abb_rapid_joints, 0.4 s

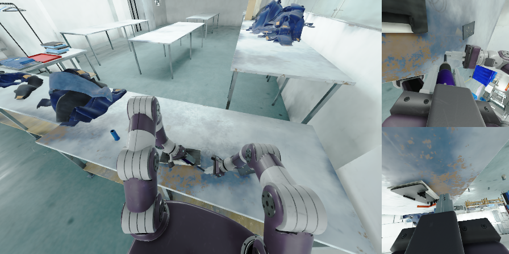R joints -13 40 54 68 73 44 26, 407 41 100, -11 66 -74, -98 -17 -1, 1. L joints 19 35 17 119 73 44 -86, 387 148 205, 13 -66 -74, 1 -75 66, 37. Torso joints 771. Base. Camera 20 26 889, 67 21 -71, 31 -95 0
T_ROB_R: MoveAbsJ [-12.6,39.5,54.1,67.6,73.3,44.2,26.2], vmax, fine, tool0;
T_ROB_R: g_MoveTo 1.3;
T_ROB_L: MoveAbsJ [19.5,35.0,17.3,118.9,72.7,43.8,-85.6], vmax, fine, tool0;
T_ROB_L: g_MoveTo 36.8;
Set_torso [771.2];
Set_base [0.0,0.0,0.0];

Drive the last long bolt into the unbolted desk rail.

T_ROB_R: MoveAbsJ [-12.2,40.1,54.2,67.0,73.3,44.6,25.6], vmax, fine, tool0;
T_ROB_R: g_MoveTo 0.2;
T_ROB_L: MoveAbsJ [19.3,35.1,17.5,118.9,73.2,43.8,-86.0], vmax, fine, tool0;
T_ROB_L: g_MoveTo 0.0;
Set_base [0.0,-0.1,0.0];
